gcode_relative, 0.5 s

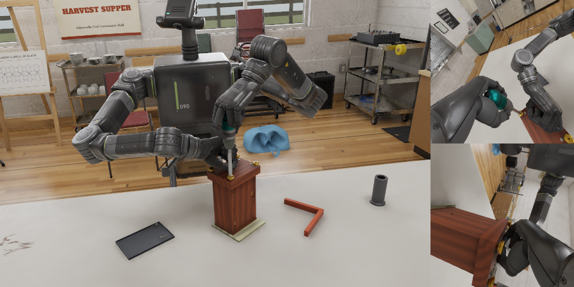R 474 87 197, 37 79 -50, -91 42 -1, 0, tips 17 39 105, 19 56 107, 7 44 67, -10 41 60, -22 40 54. L 530 56 336, -6 -7 -100, -51 86 -3, 26, tips 16 -27 124, 24 -68 125, 6 -69 125, -10 -43 56, -22 -42 51. Base. Camera 1331 -71 654, -91 10 -40, 13 99 -5

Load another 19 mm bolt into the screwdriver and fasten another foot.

T1 G91 G1 X0.3 Y0.1 Z-0.2
T2 G91 G1 X-0.2 Y0.1 Z-1.8 A0.3 B0.1 C-0.5 S11.2
